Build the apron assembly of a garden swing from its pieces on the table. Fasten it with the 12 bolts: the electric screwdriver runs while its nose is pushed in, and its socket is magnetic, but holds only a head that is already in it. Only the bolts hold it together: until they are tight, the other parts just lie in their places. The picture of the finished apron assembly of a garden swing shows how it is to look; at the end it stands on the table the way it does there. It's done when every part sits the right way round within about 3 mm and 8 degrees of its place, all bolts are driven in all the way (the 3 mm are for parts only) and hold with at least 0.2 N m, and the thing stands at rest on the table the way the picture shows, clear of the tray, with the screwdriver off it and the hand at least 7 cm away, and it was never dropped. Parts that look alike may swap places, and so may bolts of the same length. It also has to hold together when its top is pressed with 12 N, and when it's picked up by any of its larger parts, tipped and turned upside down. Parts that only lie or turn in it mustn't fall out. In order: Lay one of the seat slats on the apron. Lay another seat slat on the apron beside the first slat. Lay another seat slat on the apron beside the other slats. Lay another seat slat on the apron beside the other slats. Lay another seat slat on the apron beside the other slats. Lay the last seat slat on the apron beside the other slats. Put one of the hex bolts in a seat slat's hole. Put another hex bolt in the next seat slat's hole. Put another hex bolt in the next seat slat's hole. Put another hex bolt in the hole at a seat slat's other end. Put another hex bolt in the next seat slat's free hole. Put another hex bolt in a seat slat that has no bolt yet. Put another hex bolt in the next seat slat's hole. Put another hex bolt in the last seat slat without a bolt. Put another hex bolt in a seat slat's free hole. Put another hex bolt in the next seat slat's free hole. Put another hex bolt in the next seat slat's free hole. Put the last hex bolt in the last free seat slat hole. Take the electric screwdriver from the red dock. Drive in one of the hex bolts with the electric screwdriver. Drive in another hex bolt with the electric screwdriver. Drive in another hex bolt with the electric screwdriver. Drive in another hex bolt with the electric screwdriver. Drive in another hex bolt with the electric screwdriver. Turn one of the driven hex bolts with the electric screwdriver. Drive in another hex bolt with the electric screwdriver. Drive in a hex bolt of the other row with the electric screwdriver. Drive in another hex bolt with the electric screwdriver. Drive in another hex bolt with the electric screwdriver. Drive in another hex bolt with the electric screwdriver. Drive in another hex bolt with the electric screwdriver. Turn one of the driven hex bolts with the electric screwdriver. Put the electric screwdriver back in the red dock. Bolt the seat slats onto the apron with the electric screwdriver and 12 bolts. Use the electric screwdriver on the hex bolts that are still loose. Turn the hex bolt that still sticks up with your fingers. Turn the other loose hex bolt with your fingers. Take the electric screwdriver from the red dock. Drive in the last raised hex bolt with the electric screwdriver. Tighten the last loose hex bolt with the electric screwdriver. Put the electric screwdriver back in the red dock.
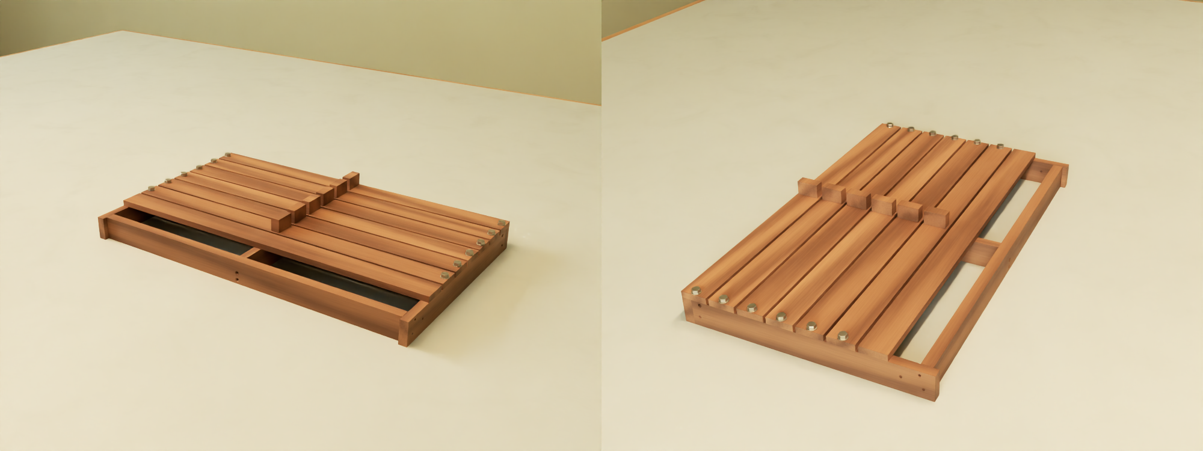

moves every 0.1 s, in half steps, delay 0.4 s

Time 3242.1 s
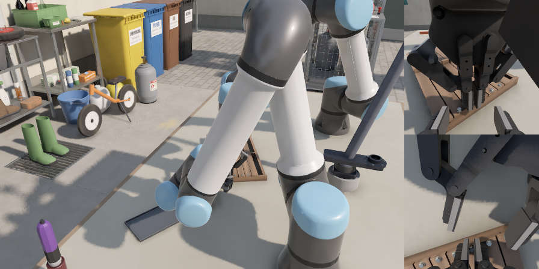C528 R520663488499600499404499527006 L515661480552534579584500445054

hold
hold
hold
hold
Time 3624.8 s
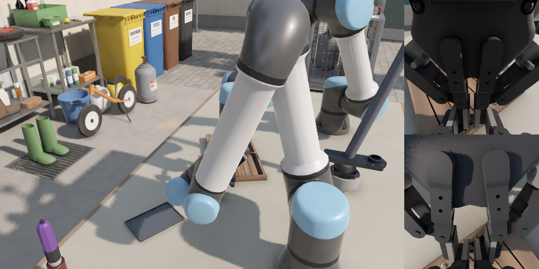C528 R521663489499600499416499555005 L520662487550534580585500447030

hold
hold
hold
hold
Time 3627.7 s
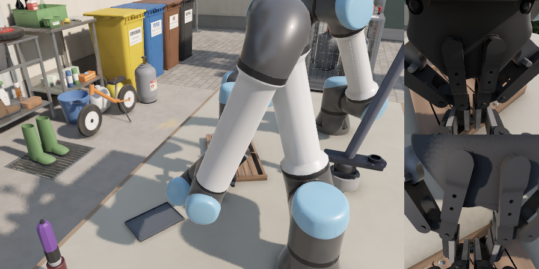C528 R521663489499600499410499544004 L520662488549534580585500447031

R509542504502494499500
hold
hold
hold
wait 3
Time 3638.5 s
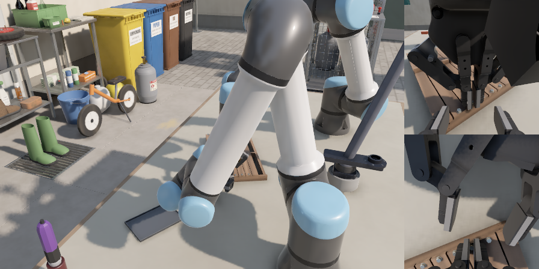C528 R521663489499600499405499532005 L516661481550534579584500446054

hold
hold
hold
hold
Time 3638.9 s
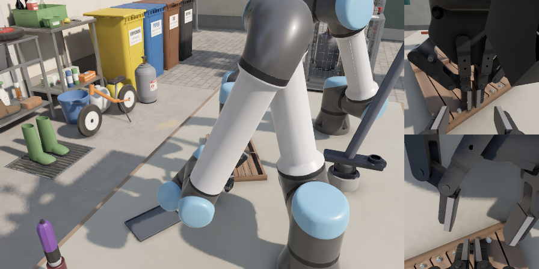C528 R521663489499600499405499532005 L516661481550534579584500446054

hold
hold
hold
hold
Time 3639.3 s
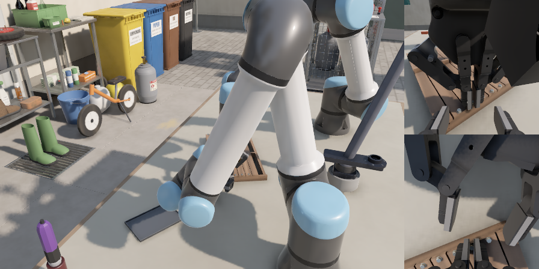C528 R521663489499600499405499532005 L516661481550534579584500446054

hold
hold
hold
hold
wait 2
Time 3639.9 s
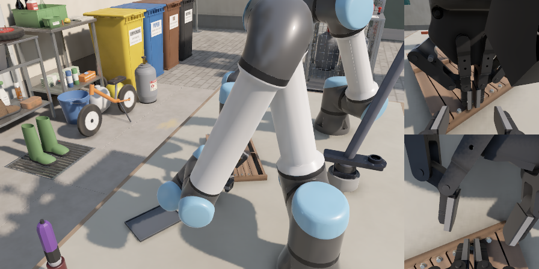C528 R521663489499600499405499532005 L516661481550534579584500446054

hold
hold
hold
hold
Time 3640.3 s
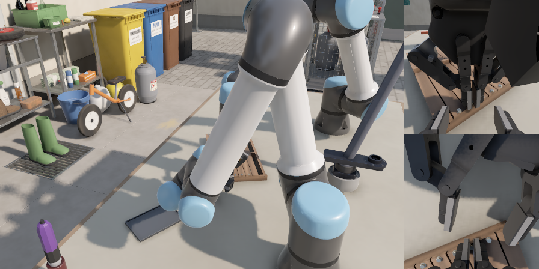C528 R521663489499600499405499532005 L516661481550534579584500446054

hold
hold
hold
hold
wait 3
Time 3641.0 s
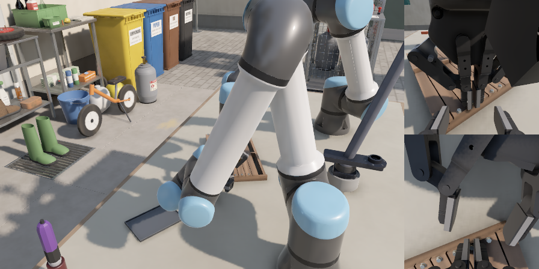C528 R521663489499600499405499532005 L516661481550534579584500446054

hold
hold
hold
hold
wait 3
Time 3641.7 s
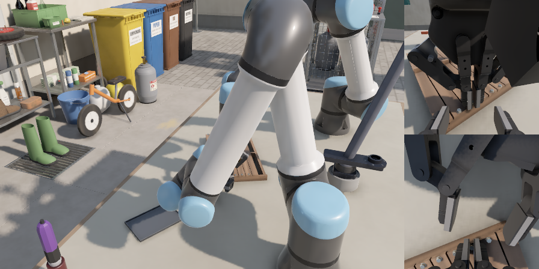C528 R521663489499600499405499532005 L516661481550534579584500446054

hold
hold
hold
hold
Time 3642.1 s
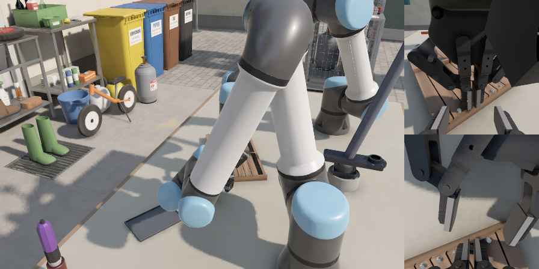C528 R521663489499600499405499532005 L516661481550534579584500446054

hold
hold
hold
hold
hold
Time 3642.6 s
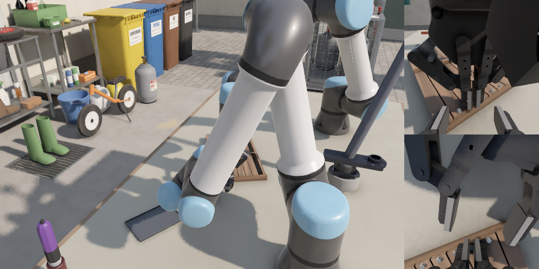C528 R521663489499600499405499532005 L516661481550534579584500446054

hold
hold
hold
hold
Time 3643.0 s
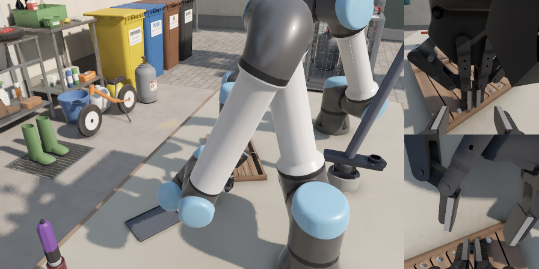C528 R521663489499600499405499532005 L516661481550534579584500446054

hold
hold
hold
hold
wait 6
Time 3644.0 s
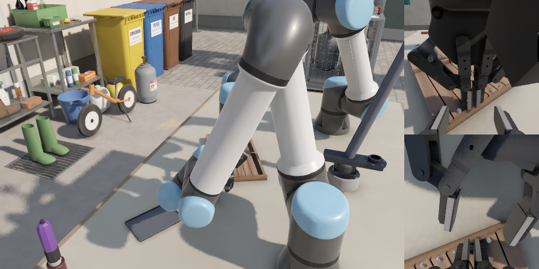C528 R521663489499600499405499532005 L516661481550534579584500446054

hold
hold
hold
hold
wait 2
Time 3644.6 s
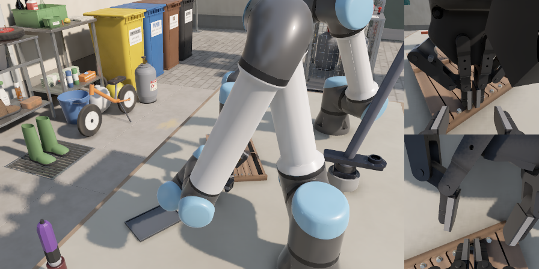C528 R521663489499600499405499532005 L516661481550534579584500446054

hold
hold
hold
hold
hold
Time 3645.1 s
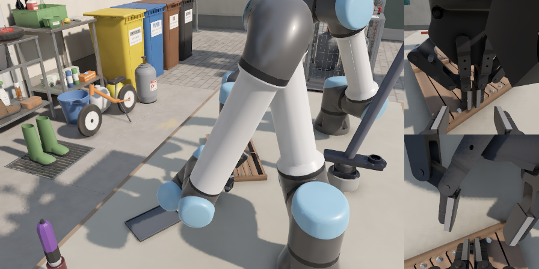C528 R521663489499600499405499532005 L516661481550534579584500446054

hold
hold
hold
hold
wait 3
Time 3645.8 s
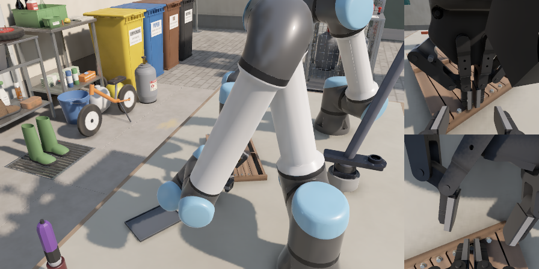C528 R521663489499600499405499532005 L516661481550534579584500446054

hold
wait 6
R509536504501496497500
R509532504501492497500
R509528504500488500500
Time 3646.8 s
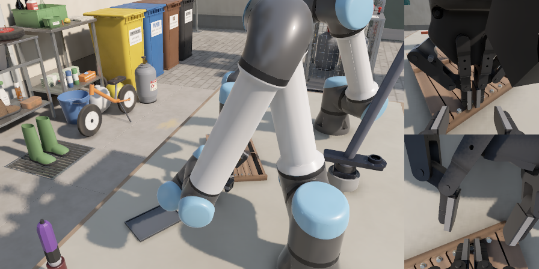C528 R521663489499600499405499532005 L516661481550534579584500446054

R509526504500486500500
R509526504502486499500
R507528505501488497500
R507528505501488497500
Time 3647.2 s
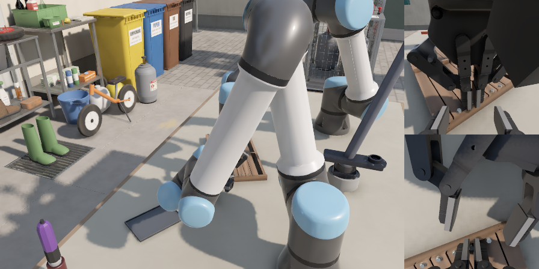C528 R521663489499600499404499529005 L516661481550534579584500446054

R507526505502486499500
R509526504502486499500
R507526505501486497500
R507526505501486497500
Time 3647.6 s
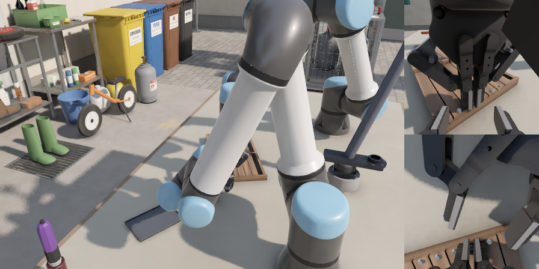C528 R521663489499600499402499521005 L516661481550534579584500446054

R507526505501488497500
R507526505502488499500
R507526505502488499500
R507526505501488497500
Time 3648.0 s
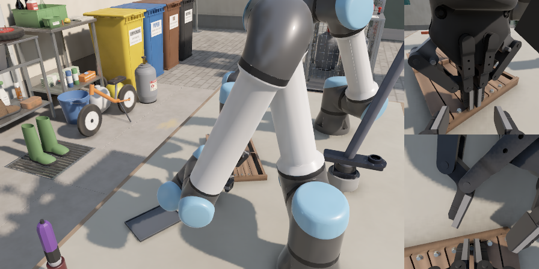C528 R521663489499600499401499511005 L515661481550534579584500446054

R507526505501488497500
R507526505501490497500
hold
R507526505503498496500
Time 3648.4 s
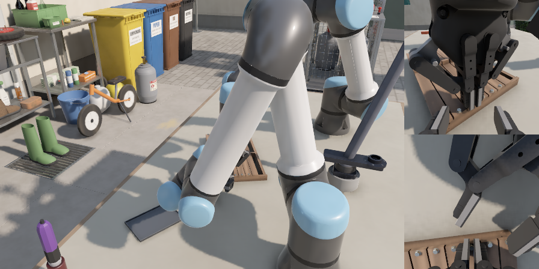C528 R521663489499600499400499503005 L515661481550534579584500446054

hold
hold
hold
hold
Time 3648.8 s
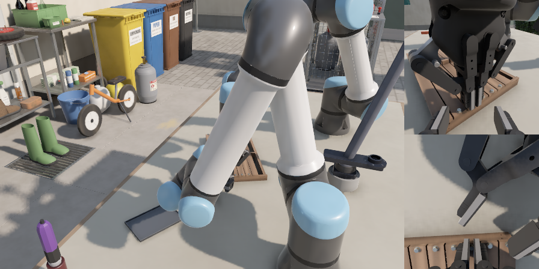C528 R521663489499600498400499498005 L516661481550534579584500446054

hold
hold
hold
hold
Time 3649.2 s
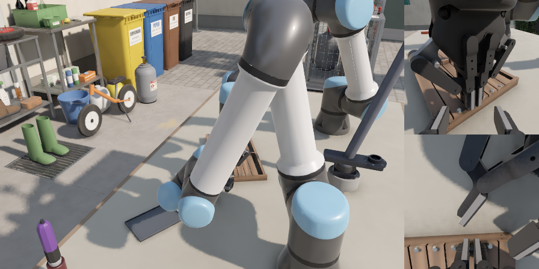C528 R521663489499600498400499497005 L515661481550534579584500446054

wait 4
R509520504
R509512504
R509508504
R507506505
R505504504
hold
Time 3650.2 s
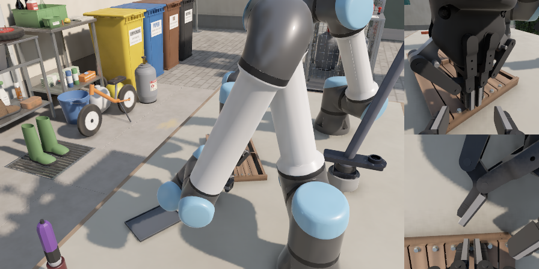C528 R521663489499600499400499497005 L516661481550534579584500446054

R504502503
hold
R501500502
hold
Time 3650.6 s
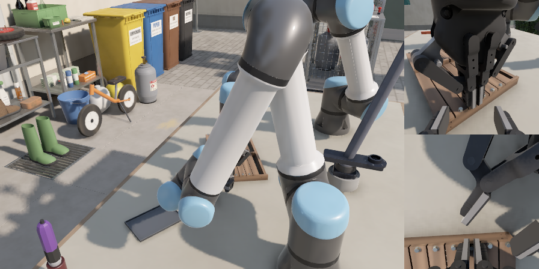C528 R521663489500600499400500497005 L516661481550534579584500446054

hold
hold
hold
hold
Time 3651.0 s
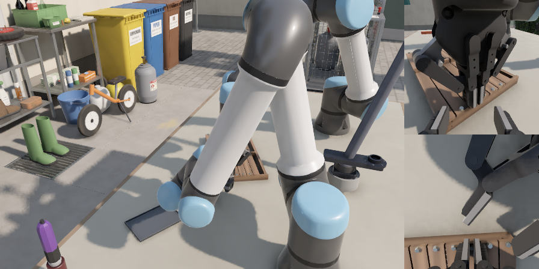C528 R522663489500600499400500497005 L516661481550534579584500446054

hold
hold
hold
hold
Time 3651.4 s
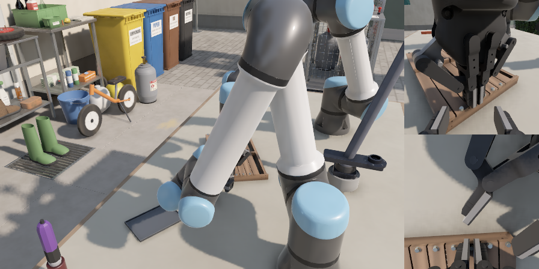C528 R522663489500600499400500497005 L516661481550534579584500446054

hold
hold
hold
hold
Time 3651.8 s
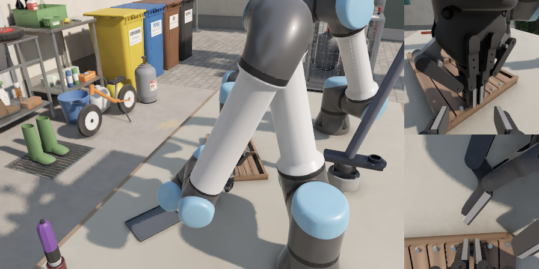C528 R522663489500600499400500497005 L515661481550534579584500446054

hold
hold
R500498500
hold
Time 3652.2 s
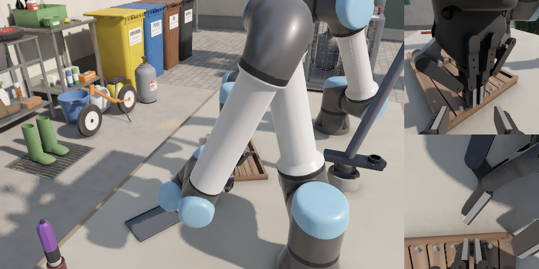C528 R522663489500600499400500497005 L516661481550534579584500446054

hold
R500498500
hold
hold
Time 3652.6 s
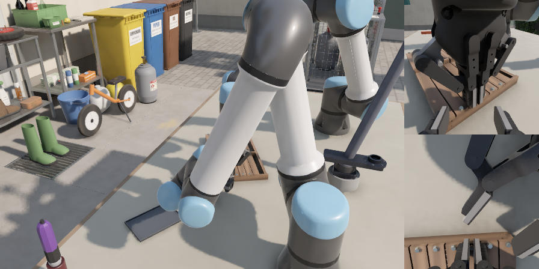C528 R522663489500600499400500497005 L515661481550534579584500446054

hold
hold
hold
hold
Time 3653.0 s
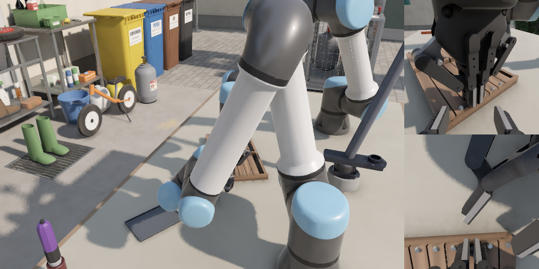C528 R522663489500600499400500497005 L516661481550534579584500446054

hold
hold
hold
hold
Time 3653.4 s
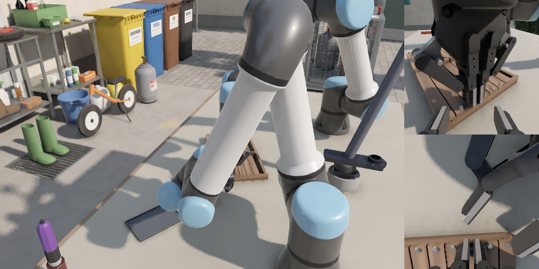C528 R522663489500600499400500497005 L516661481550534579584500446054

hold
hold
hold
hold
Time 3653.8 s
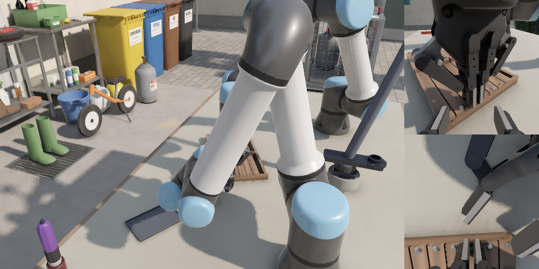C528 R522663489500600499400500497005 L516661481550534579584500446054

hold
hold
hold
hold
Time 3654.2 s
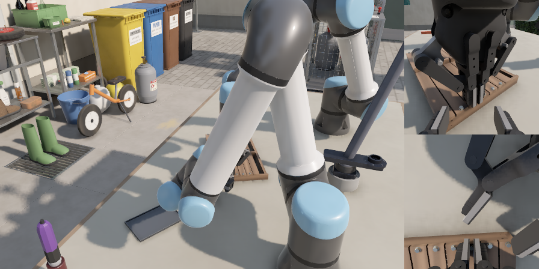C528 R522663489500600499400500497005 L516661481550534579584500446054

hold
hold
hold
hold
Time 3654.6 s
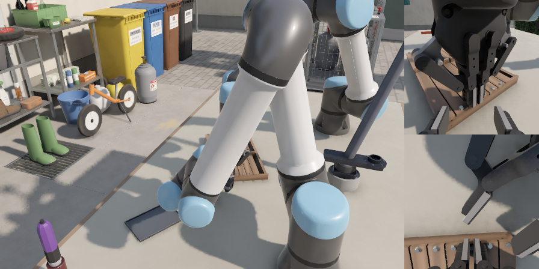C528 R522663489500600499400500497005 L516661481550534579584500446054

hold
hold
hold
hold
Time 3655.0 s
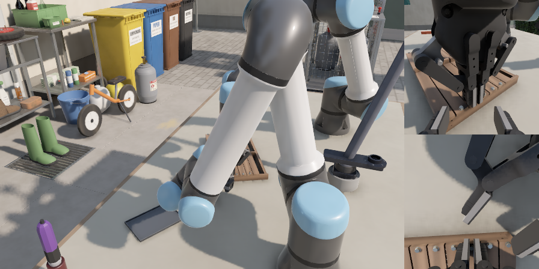C528 R522663489500600499400500497005 L516661481550534579584500446054

hold
hold
hold
hold
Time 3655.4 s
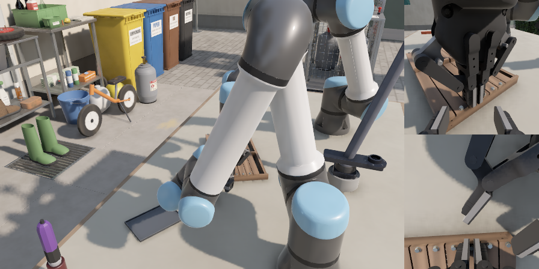C528 R522663489500600499400500497005 L516661481550534579584500446054

hold
hold
hold
hold
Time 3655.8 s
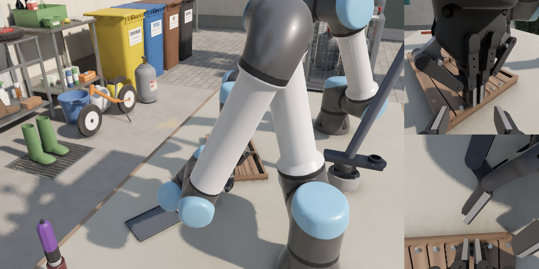C528 R522663489500600499400500497005 L516661481550534579584500446054

hold
hold
hold
hold
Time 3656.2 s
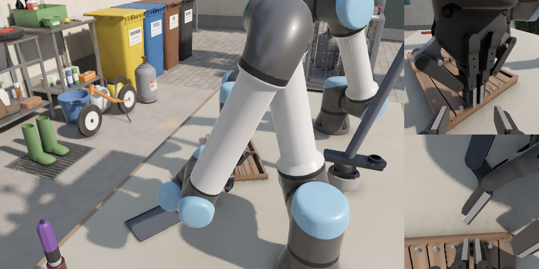C528 R522663489500600499400500497005 L516661481550534579584500446054

hold
hold
hold
hold
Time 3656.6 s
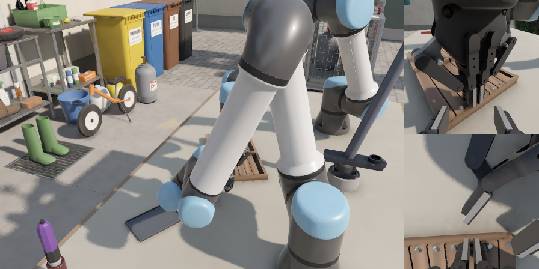C528 R522663489500600499400500497005 L516661481550534579584500446054

hold
hold
hold
hold
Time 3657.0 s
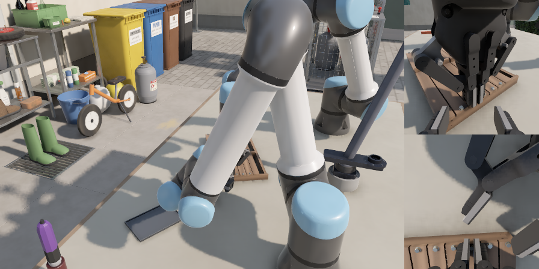C528 R522663489500600499400500497005 L516661481550534579584500446054

hold
hold
hold
hold
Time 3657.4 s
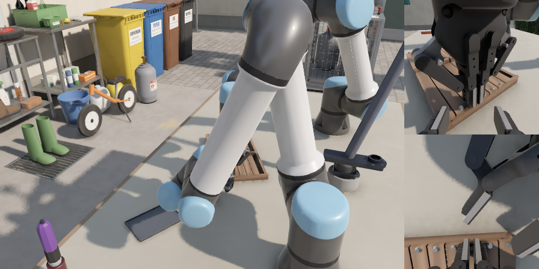C528 R522663489500600499400500497005 L516661481550534579584500446054

hold
hold
hold
hold
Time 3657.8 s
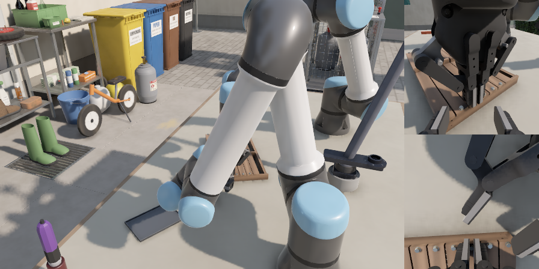C528 R522663489500600499400500497005 L516661481550534579584500446054

hold
hold
hold
hold
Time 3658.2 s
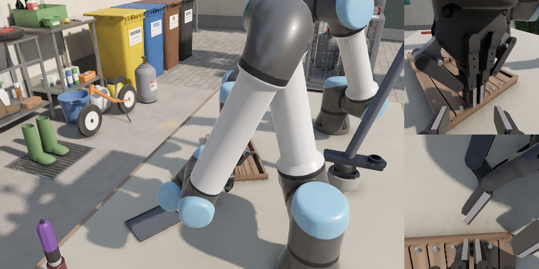C528 R522663489500600499400500497005 L516661481550534579584500446054

hold
hold
hold
R500498500500500500514
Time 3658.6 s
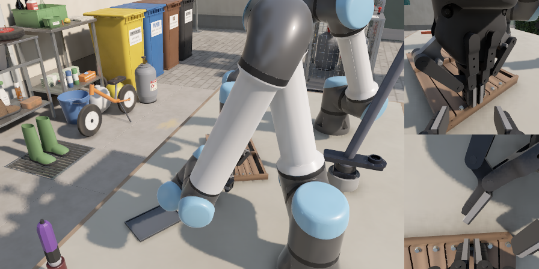C528 R522663489500600499400500497005 L516661481550534579584500446054

R500498500500500500504
hold
hold
hold
